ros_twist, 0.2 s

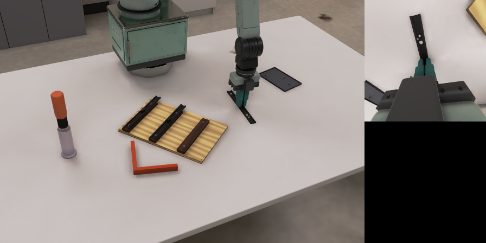R 396 202 20, 0 0 -100, -10 -100 0, 7. Camera 1382 -508 884, -70 34 -63, 42 91 2

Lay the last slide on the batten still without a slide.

twist: {linear: {x: 0.004, y: -0.003, z: 0.026}, angular: {x: 0.00, y: 0.00, z: 0.02}}
gripper: {position: 0.000}
